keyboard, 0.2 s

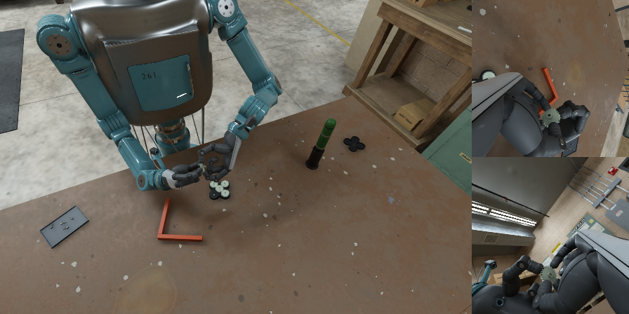R -68 555 393, 93 -28 24, 5 -56 -83, 13, tips 17 26 106, 18 65 107, 6 44 72. L -83 557 391, -90 0 -43, -21 -86 45, 11, tips 16 -28 106, 18 -65 107, 7 -44 65. Base. Camera 744, 2 79 61, 100 -3 0

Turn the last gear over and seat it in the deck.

R> x13 thumb 0 2 0 index 0 -1 0 middle 0 0 -2 L> x11
